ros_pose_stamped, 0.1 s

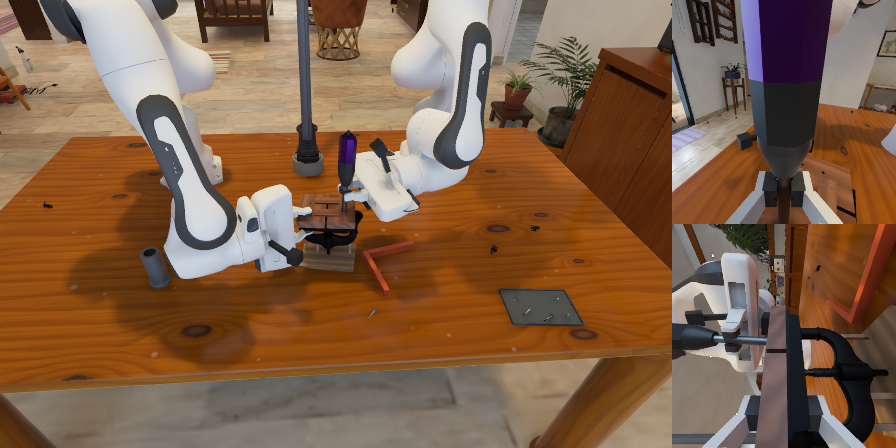R 445 -8 133, -40 92 0, 0 0 -100, 34. L 436 79 202, 31 -95 -2, -95 -31 6, 10. Camera 1118 3 669, -78 6 -63, 7 100 1
right_pose: {position: {x: 0.4449, y: -0.0078, z: 0.1331}, orientation: {x: -0.692, y: -0.145, z: 0.141, w: 0.693}}
right_gripper: {position: 0.0338}
left_pose: {position: {x: 0.4357, y: 0.0794, z: 0.2017}, orientation: {x: 0.591, y: -0.401, z: 0.553, w: 0.429}}
left_gripper: {position: 0.0104}

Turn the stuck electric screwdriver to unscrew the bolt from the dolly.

right_pose: {position: {x: 0.4459, y: -0.0097, z: 0.1328}, orientation: {x: -0.694, y: -0.144, z: 0.141, w: 0.691}}
right_gripper: {position: 0.0000}
left_pose: {position: {x: 0.4333, y: 0.0791, z: 0.2018}, orientation: {x: 0.612, y: -0.373, z: 0.570, w: 0.402}}
left_gripper: {position: 0.0000}
